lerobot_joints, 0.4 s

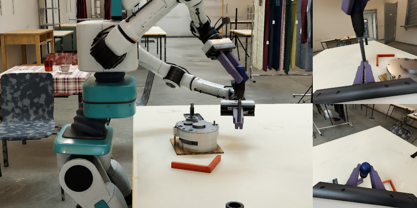R joints 132 8 -122 104 -89 89 129, 506 -143 272, 50 -51 -70, -71 -71 0, 34. L joints 56 13 -68 56 -44 60 -93, 503 -130 100, -17 -96 -22, -98 17 0, 4. Torso joints 315. Base. Camera 140 -1693 519, 4 98 -21, 100 -4 -1
{"right_j1.pos": 132.4, "right_j2.pos": 8.3, "right_j3.pos": -121.5, "right_j4.pos": 104.3, "right_j5.pos": -88.6, "right_j6.pos": 89.3, "right_j7.pos": 128.7, "right_grip.pos": 27, "left_j1.pos": 55.6, "left_j2.pos": 12.8, "left_j3.pos": -67.9, "left_j4.pos": 56.0, "left_j5.pos": -44.5, "left_j6.pos": 59.7, "left_j7.pos": -92.6, "left_grip.pos": 3, "t1.pos": 315.1, "forward.pos": 0.0, "left.pos": 0.0, "turn_left.pos": 0.0}

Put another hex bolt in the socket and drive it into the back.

{"right_j1.pos": 132.3, "right_j2.pos": 8.5, "right_j3.pos": -121.5, "right_j4.pos": 104.4, "right_j5.pos": -88.6, "right_j6.pos": 89.0, "right_j7.pos": 128.8, "right_grip.pos": 19, "left_j1.pos": 55.5, "left_j2.pos": 12.9, "left_j3.pos": -67.7, "left_j4.pos": 56.1, "left_j5.pos": -44.2, "left_j6.pos": 59.8, "left_j7.pos": -92.7, "left_grip.pos": 0, "t1.pos": 315.2, "forward.pos": 0.1, "left.pos": 0.0, "turn_left.pos": 0.0}
